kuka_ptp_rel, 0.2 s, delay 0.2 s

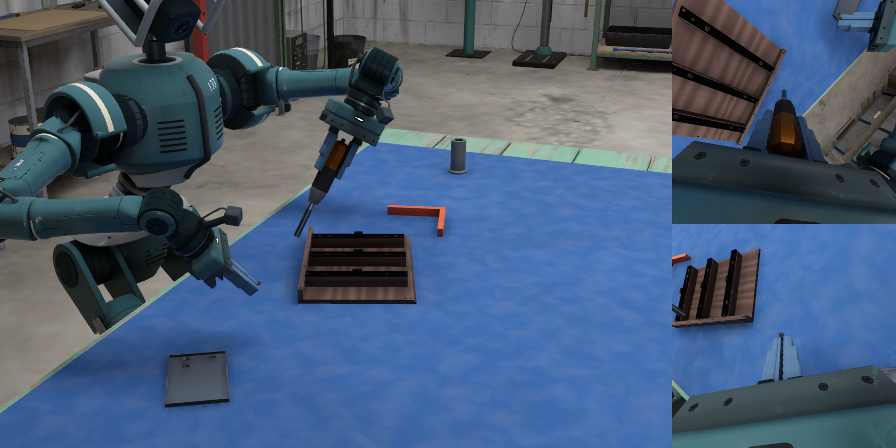R joints 62 67 -62 104 -77 59 -18, 498 -239 93, 30 59 -75, 75 -63 -20, 2. L joints 94 30 -76 87 -62 89 27, 450 40 218, -22 -46 -86, -51 -70 50, 32. Torso joints 268. Base. Camera 1478 -1224 747, -58 73 -37, 78 62 -1

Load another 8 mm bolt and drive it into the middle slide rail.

R: PTP_REL {A1 -1.48, A2 0.01, A3 1.37, A4 1.05, A5 1.51, A6 -1.69, A7 -11.44}
R: GRIP(0.5)
L: PTP_REL {A1 0.78, A2 -4.75, A3 -0.41, A4 -2.27, A5 -2.79, A6 -5.71, A7 6.45}
L: GRIP(0.1)
